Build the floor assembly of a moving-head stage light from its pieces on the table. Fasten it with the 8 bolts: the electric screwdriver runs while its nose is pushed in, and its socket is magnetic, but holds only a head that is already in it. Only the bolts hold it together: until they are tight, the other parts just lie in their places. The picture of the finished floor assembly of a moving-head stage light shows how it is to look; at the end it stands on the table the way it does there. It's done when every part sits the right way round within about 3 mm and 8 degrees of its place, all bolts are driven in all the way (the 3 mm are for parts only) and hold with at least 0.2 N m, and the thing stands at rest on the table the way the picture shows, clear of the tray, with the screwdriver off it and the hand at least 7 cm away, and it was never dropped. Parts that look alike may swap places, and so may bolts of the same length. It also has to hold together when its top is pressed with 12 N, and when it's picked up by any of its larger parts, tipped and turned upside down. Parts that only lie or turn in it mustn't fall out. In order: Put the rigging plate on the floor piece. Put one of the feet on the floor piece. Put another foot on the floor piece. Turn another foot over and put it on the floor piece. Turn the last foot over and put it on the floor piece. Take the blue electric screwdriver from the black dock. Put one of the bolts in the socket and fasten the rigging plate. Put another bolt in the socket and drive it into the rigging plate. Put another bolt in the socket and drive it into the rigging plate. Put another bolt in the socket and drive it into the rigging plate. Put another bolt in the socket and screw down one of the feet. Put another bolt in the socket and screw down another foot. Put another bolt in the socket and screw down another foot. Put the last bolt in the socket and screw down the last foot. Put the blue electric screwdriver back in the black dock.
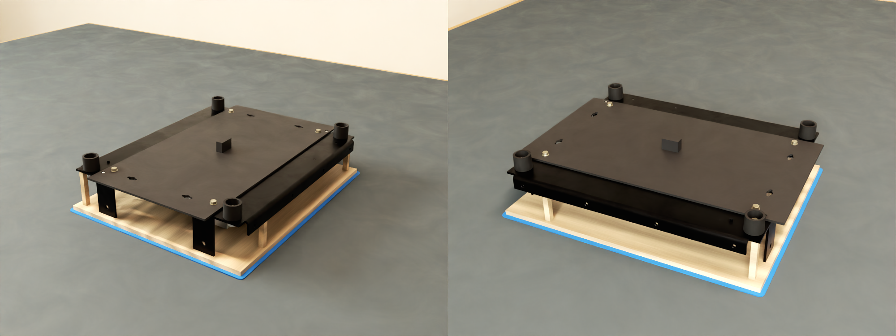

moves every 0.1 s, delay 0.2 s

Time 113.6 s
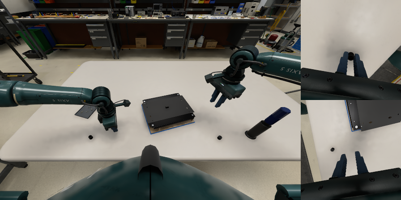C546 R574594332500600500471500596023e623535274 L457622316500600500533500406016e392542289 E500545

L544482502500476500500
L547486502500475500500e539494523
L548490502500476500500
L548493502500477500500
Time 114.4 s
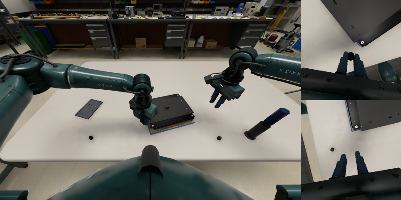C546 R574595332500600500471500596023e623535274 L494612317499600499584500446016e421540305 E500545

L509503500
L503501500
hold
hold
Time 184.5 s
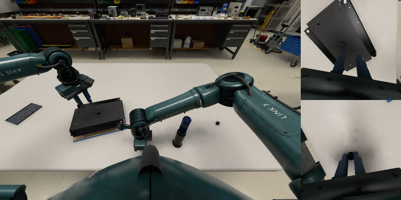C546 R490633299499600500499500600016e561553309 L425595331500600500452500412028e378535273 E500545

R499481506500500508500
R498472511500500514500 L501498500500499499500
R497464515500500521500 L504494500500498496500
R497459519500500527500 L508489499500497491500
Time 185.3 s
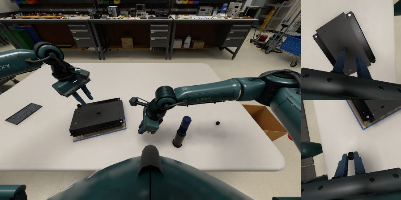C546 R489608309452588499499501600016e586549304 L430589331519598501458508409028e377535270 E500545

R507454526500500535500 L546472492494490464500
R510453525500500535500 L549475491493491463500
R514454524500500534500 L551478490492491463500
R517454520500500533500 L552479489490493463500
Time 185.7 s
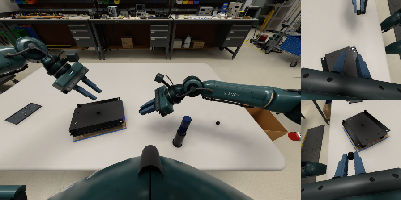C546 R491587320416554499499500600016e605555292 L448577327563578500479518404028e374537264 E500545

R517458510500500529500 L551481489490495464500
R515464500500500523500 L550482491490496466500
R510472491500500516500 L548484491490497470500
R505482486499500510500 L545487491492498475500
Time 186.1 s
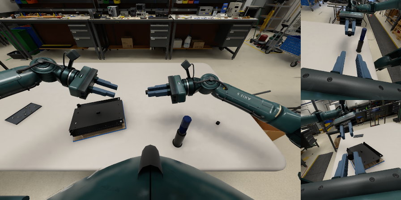C546 R499568326401513499499500600016e611570281 L470568323594535500496511401028e373544263 E500545

R501490485499500505500 L541491492495499482500e512520517
R498496488500499502500 L533494495497499489500
R498498494 L523497496498500495500
L513498498499500498500
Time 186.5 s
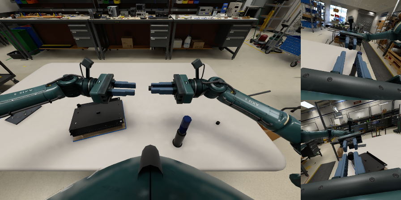C546 R501561321400500500500500600016e614574275 L489563320600504501501501400028e377553269 E500545

L506499499
hold
hold
hold
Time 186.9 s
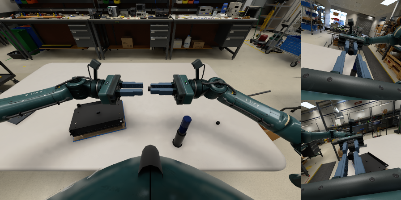C546 R500561320400500499499500600016e614574275 L494562319600500501501500400028e379556273 E500545

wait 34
L502500500
L504500500
L506500500
L508500501
L509500501
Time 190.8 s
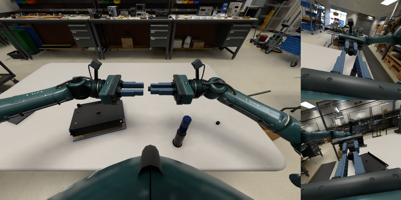C546 R500561320400500499499500600016e614574275 L495562319600500501501500400028e380556273 E500545

L508500500
L507500500
L506500500
L504500500
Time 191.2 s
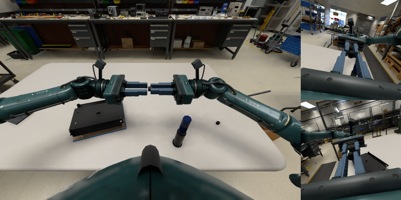C546 R500561320400500499499500600016e614574275 L498562319600500501501500400028e382557276 E500545

L502500500
hold
hold
L500500500500500500472
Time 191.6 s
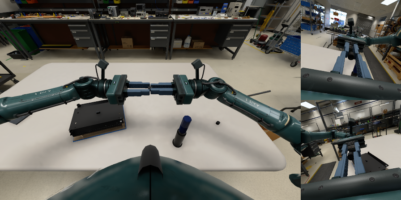C546 R500561320400500499499500600016e614574275 L500562319600500501501500400028e383557277 E500545

hold
hold
hold
hold
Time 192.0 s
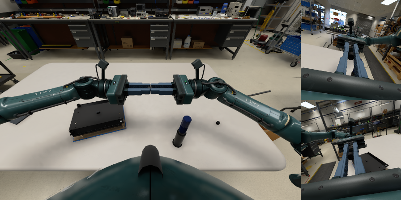C546 R500561320400500499499500600016e614574275 L500562319600500501501500400016e383557277 E500545

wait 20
R500500500500500500515
R500500500500500500512
hold
hold
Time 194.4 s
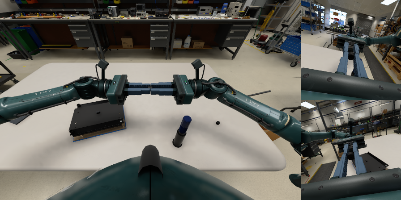C546 R500561320400500499499500600024e614574275 L500562319600500501501500400015e383557277 E500545

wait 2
R501500500
hold
R502500500
R504500500 L498500500
R510501500500500499500 L495501500498500501500
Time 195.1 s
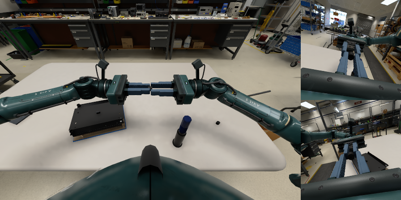C546 R501561320400500499499500600028e614574275 L500562319600500501501500400015e383557277 E500545

R518501501500500496500 L491503500495500504500
R527503502500500490500 L488507501489499508500
R536507505500500481500 L485511501482498513500
R544512507500500473500 L483516502476497517500
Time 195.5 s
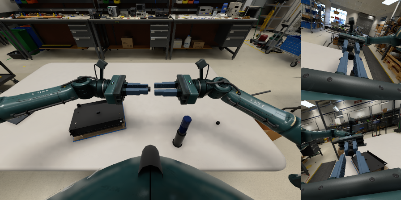C546 R505561320400502499499500600028e617573272 L498563319600503501501496400015e381555276 E500545

R551517509500500466500 L483520502472494521500e498458500
R555522510500500462500e509464498 L484523503470491523500
R557525511500500460500 L484525502469488524500e507455505
R558528512499500459500 L484527503469486524500
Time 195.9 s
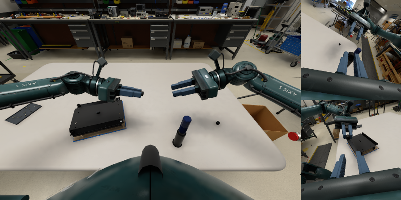C546 R523567323408538499499500600028e624558269 L491571320596526501511465407015e379543274 E500545

R558525511500500459500 L484524504472483523500
R557527510500500460500 L483525503474480523500e518461508
R555529509500500462500 L483525503475478524500e518470508
R551529509500499466500 L483525503477476524500e518478510
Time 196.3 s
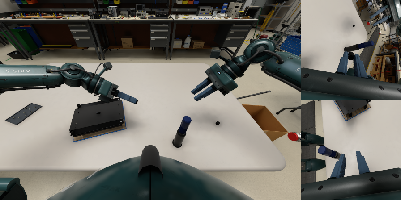C546 R547578327445583499499500600028e625549271 L484581320582558500544438435015e383525277 E500545

R544527508500499472500 L483525502479474524500e519483511
R532522506500499481500 L483524502481473523500e519487513
R519517504500499490500 L483524502484471523500e519492514
R510511502 L483524502486469523500e520497516
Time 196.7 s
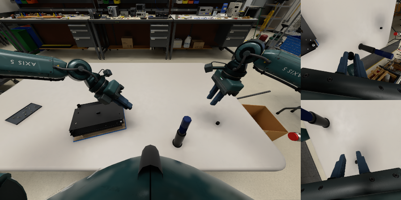C546 R569589331490600500500500600028e623546274 L477591321557582500580445478015e391514281 E500545

R504506500500500499500 L483524502489468523500e520502518
L484523502492469522500e518508518
R499500500 L485523502495472520500e515515518
L487522501497478516500e510519515
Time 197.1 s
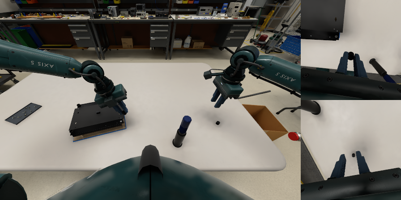C546 R575594332499600500499500600028e623547274 L470601322526597500593475526015e399513287 E500545

L490518501499485511500e505518510
L493515501500491506500e502516506
L496510501500496503500e498512503
L498505500
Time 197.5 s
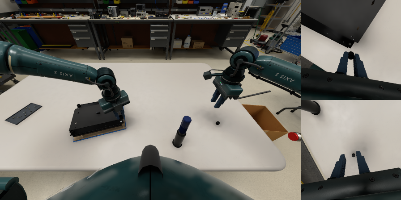C546 R575594332499600500499500600028e623547274 L464610323502600499582498556015e403520294 E500545

hold
L500501500
hold
hold
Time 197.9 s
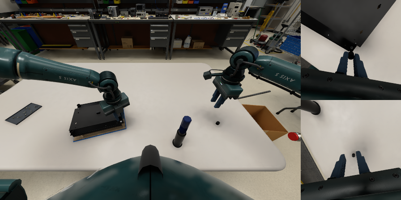C546 R575594332499600500499500600028e623547274 L463613323500600499580501559015e403523295 E500545

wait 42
L500501500
L500503501
L499505501
L499506501
L499506501
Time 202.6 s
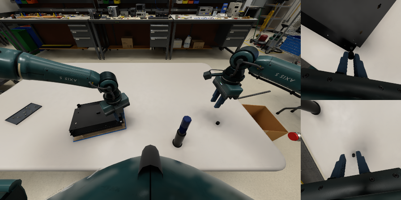C546 R575594332499600500499500600028e623547274 L463614323500600499580501559015e403523295 E500545

L499505502
L499505502
L499505501
L499505500
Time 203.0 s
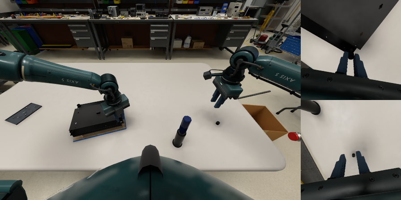C546 R575594332499600500499500600028e623547274 L463616324500600499580501559015e403525295 E500545

L500506500
L500506500
L500506500
L500505500
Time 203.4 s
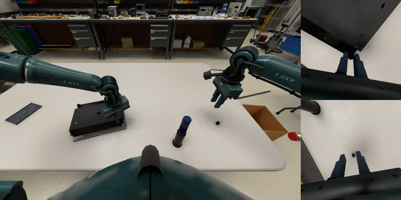C546 R575594332499600500499500600028e623547274 L462619324500600499581501559015e404526296 E500545

L500505500
L500500500
hold
hold
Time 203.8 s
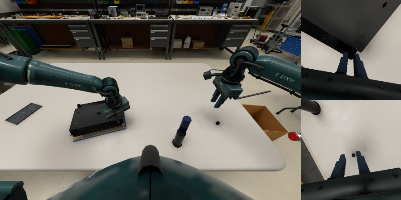C546 R575594333499600500499500600028e623547275 L462620324500600500580501559015e404527297 E500545

hold
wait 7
L499500502
L499499503
L499499502
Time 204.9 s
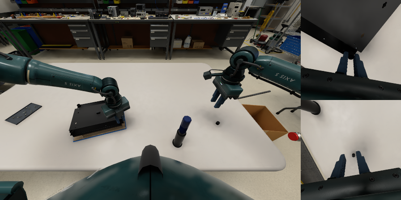C546 R575594332499600500499500600028e623547274 L462620324500600499581501559015e404527296 E500545

L500500501
L500501500
hold
hold
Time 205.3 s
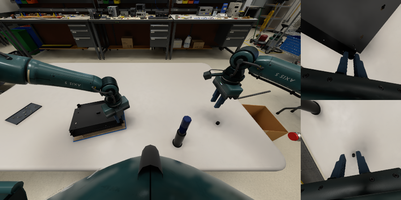C546 R575594332499600500499500600028e623547274 L462620325500600499580501559015e404527296 E500545

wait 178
R501501500 L500500500500500500514
R506504500 L500500500500500500513
R512509499
R520517499
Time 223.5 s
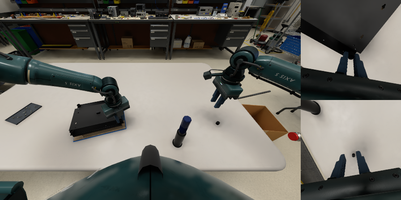C546 R575595332499600500499500600028e623547274 L462620325500600499580501559016e404527296 E500545

R526524499
R531532499
R533536499 L500499500
R529535498 L500496500
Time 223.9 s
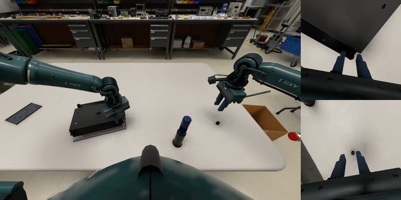C546 R583601332499600500499500600028e626549270 L462620325500600499580501559028e404527296 E500545

R523531498 L499491500
R516523499 L497484501
R509514500 L494476502
L486470502
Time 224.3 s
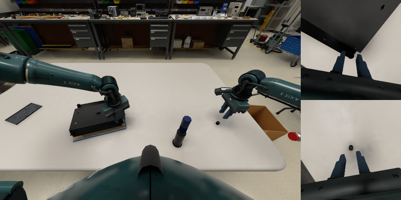C546 R595616332499600499499501600028e628552264 L462618325500600499580501559028e403526296 E500545

R501501500 L477466503
L468466505
L460470506
L454476507e473496472
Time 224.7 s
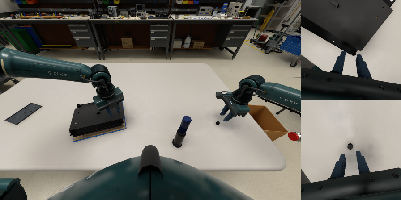C546 R597620332499600500499500600028e628552263 L456606326500600500581500559028e397521290 E500545

L454483507
L459490507e479511479
L465495506
L475500504500500500500
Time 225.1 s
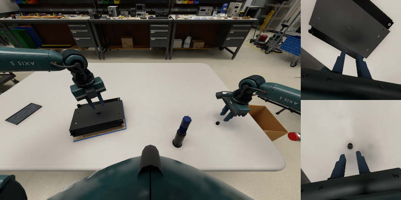C546 R597620332499600500499500600028e628552263 L438596328500600500581500559028e386520278 E500545

L485501503
L493502501
hold
hold
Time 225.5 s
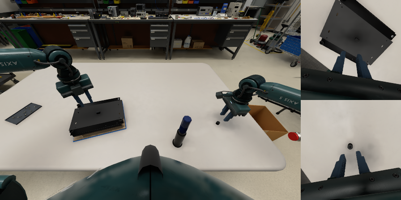C546 R597620332499600500499500600028e628552263 L426594330501600500581500559028e381523273 E500545

hold
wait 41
R499501500
R499504500
R498507500
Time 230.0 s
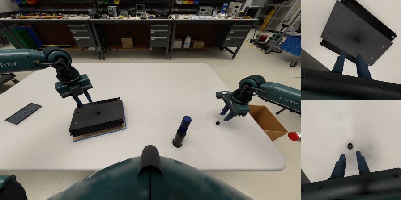C546 R597620332499600500499500600028e628552263 L426595330500600500581500559028e380524273 E500545

R497512500
R496517500
R496520499
R497519499
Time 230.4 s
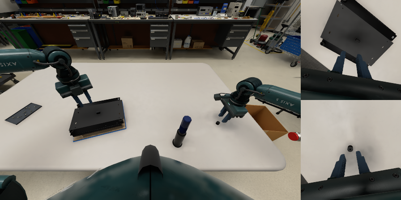C546 R596624332499600500499500600028e628553264 L426595330500600500581500559028e380524273 E500545

R499516499
R499511500
R500507500
R500504500
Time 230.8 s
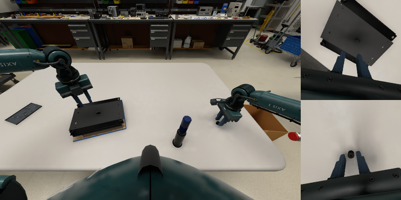C546 R595631331499600500500500600028e627556265 L426595330500600500581500559028e380524273 E500545

hold
hold
hold
hold
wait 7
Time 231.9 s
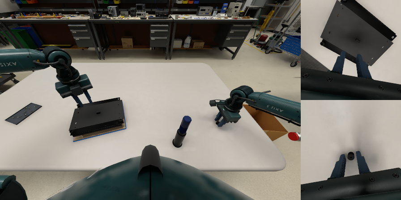C546 R595632331499600500500500600028e626557265 L426595330500600500581500559028e380524273 E500545

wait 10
R500500500500500500472
hold
hold
hold
hold
hold
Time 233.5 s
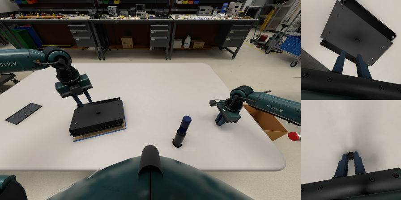C546 R595632331499600500500500600016e626557265 L426595330500600500581500559028e380524273 E500545

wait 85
R500497500 L501497500500503498500
R500492500500500501500 L503494500500506495500
R497483500500500504500 L507489499501513491500
R494475500500500508500 L512484497502519486500
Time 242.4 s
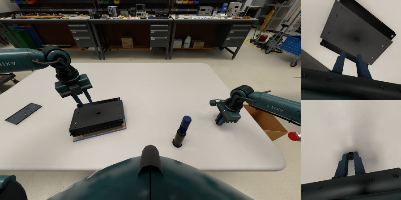C546 R595632331499600500500500600016e626557265 L426594330502600500582498557028e380524272 E500545

R488466499500500513500 L518480496504525482500
R482460497500500517500 L522478496506528479500
R474457496500500521500 L526479496509530478500
R467458496499500524500e504490492 L528481495512530478500
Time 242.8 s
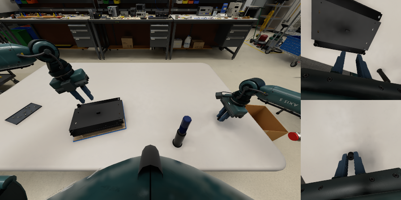C546 R592619331485599500500500600016e628554263 L432586329524597500593477529028e377526268 E500545

R462460496499500525500 L530483494514529477500
R459462496500500524500 L531484494516527477500
R456465496500500524500 L531485494519525477500
R454466496500500525500 L532485494521523478500
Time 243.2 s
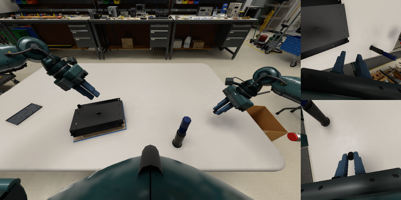C546 R577603329452588499500500600016e630551259 L444580327555584500582446483028e374531264 E500545

R452469494500500525500 L532487494523522478500
R453471493500500524500 L531488494524520477500
R453472494500500524500 L531488494526518477500
R452472494500500525500 L531488494528516477500
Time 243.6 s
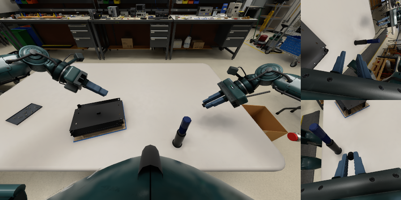C546 R557588327425566500499500600016e630552258 L458574324579562500550437440028e373537262 E500545

R452473494500500525500e496510507 L531488494529513478500
R452474494500500525500 L531488494530511478500e503518505
R452476495500500523500 L531489494529508479500
R452477494500500521500 L530490494527505480500
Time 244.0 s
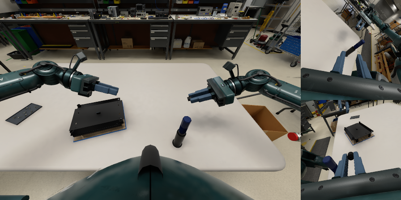C546 R537576324406535499499500600016e629555260 L471568322595533501515458410028e373543263 E500545

R452480494501500518500 L529493494522503484500
R452482494501500514500 L529493495517502488500
R457485495500500509500 L526495496511501492500
R463489496500500505500 L522496496506500495500
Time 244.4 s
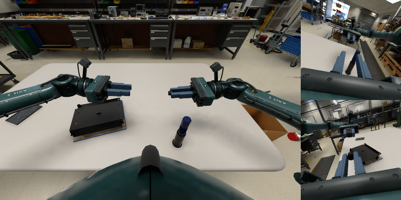C546 R516567321400506499499500600016e624564266 L484565320600507501501491400028e375553267 E500545

R472493497 L517498497503500498500
R482496498500501501500 L511499499e504499507
R492499499 L506500499
R497499499500500500500
